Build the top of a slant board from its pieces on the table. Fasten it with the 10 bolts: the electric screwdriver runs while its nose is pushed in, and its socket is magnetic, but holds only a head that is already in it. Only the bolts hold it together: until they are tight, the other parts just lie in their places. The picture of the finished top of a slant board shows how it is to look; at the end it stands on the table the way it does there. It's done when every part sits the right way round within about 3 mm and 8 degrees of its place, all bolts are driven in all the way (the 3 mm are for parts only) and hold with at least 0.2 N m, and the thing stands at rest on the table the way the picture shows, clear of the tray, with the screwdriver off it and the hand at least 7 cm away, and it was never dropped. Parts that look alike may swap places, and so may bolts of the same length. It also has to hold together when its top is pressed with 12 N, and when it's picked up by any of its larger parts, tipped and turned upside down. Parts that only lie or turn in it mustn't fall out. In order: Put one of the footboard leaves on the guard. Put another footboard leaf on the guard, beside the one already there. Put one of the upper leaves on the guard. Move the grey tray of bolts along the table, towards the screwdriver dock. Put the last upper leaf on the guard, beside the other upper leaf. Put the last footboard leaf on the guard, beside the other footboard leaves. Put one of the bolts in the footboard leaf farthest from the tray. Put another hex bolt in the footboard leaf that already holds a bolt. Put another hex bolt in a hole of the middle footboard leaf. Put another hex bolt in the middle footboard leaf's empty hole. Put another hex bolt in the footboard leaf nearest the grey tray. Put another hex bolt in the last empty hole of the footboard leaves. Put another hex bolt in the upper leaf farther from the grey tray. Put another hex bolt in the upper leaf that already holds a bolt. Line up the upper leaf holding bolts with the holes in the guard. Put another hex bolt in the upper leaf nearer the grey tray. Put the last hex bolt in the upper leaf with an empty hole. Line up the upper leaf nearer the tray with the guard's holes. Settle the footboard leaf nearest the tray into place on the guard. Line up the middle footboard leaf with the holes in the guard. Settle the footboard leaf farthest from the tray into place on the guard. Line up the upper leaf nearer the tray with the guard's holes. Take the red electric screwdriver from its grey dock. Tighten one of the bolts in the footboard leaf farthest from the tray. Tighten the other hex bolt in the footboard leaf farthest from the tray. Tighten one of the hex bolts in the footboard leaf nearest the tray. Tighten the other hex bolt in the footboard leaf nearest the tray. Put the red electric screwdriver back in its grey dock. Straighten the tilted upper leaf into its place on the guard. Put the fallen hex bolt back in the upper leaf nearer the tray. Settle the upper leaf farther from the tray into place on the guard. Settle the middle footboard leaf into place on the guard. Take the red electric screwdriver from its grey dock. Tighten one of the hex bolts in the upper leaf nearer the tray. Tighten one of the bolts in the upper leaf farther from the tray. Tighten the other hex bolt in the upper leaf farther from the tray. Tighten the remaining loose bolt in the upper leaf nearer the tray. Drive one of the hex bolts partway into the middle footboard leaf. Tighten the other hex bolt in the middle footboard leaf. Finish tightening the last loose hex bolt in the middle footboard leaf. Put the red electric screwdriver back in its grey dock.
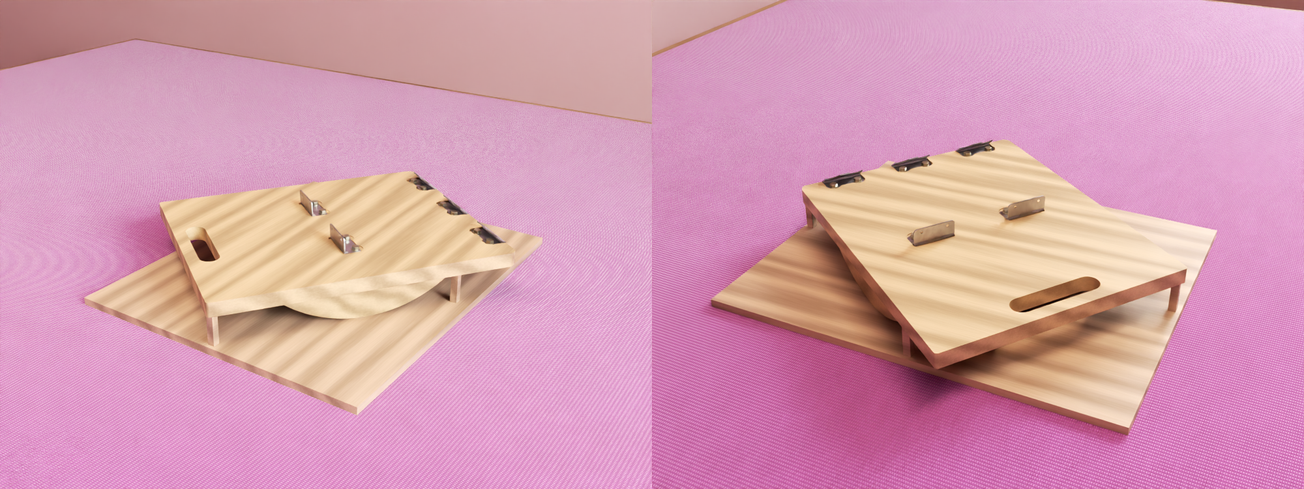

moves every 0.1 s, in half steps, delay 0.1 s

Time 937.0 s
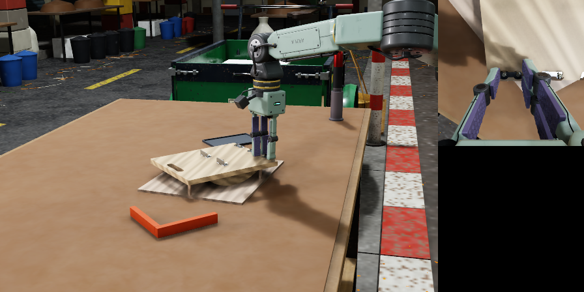C516 R524605601499600499448501585031e584527536

hold
hold
hold
hold
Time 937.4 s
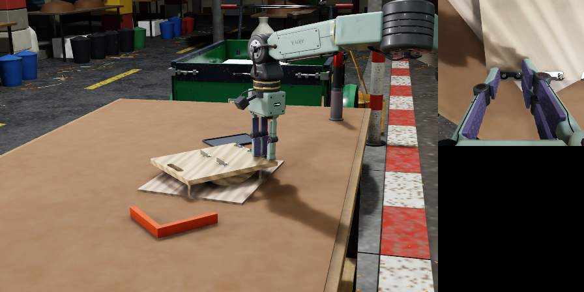C516 R524605601499600499448501586031e584528536

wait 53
R500500500499500501500
R500502500497500503500
hold
hold
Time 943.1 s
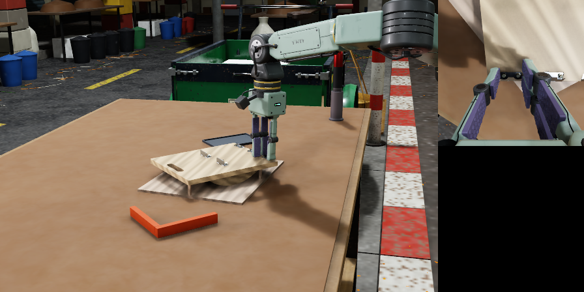C516 R524605601498600497448501585031e584527536

hold
hold
hold
hold
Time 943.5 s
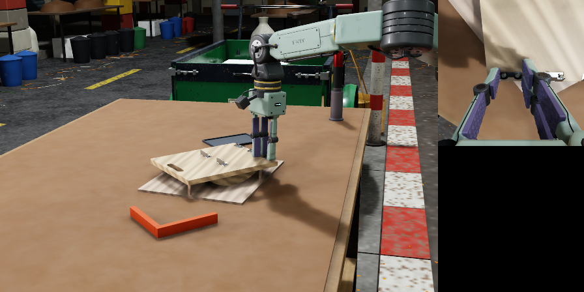C516 R524605601498600497448501586031e584527536

hold
hold
hold
hold
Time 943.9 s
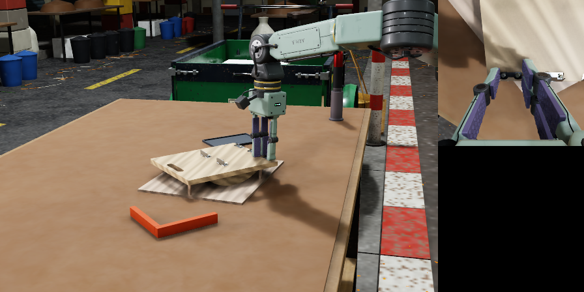C516 R524605601498600497448501586031e584527536

hold
hold
hold
hold
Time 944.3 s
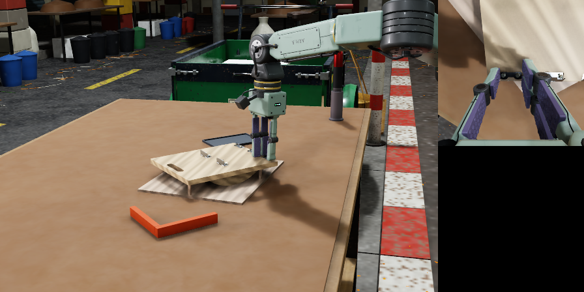C516 R524605601498600497448501586031e584527536

hold
hold
hold
hold
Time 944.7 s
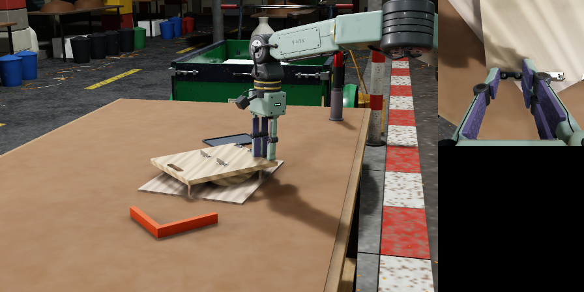C516 R524605601498600497448501586031e584527536

hold
hold
hold
hold
